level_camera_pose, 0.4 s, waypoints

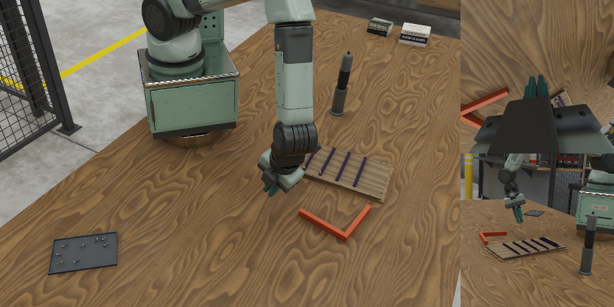R 108 743 746, -12 95 29, -68 -30 67, 6. Camera 809, 1 65 76, 100 -1 0
R527686437488595529432470567006

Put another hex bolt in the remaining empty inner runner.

R562688448514593534413495548000
